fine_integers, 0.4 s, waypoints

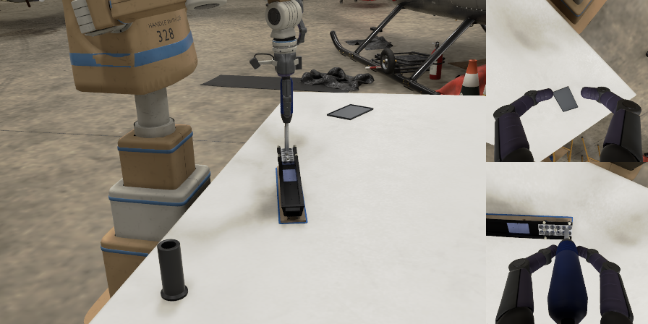R 458 -151 168, 0 1 -100, -25 97 1, 25, tips 0 -21 145, 0 20 146. L 391 258 261, 0 -1 -100, -67 74 0, 40, tips 0 28 130, 0 -28 131. Base. Camera 750 -1452 558, -28 89 -37, 96 28 -6
45751,-15098,16800,-3946,31122,220,2495,0,-2120,14495,0,2035,14566,39140,25784,26116,11339,-29249,102,3973,0,2842,13009,0,-2791,13052,0,0,0

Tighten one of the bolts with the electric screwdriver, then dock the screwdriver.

45689,-15135,16108,-3961,31136,225,1032,0,564,13296,0,-1964,12379,39182,25781,26079,11341,-29238,93,3985,0,2779,13012,0,-2718,13041,0,0,0
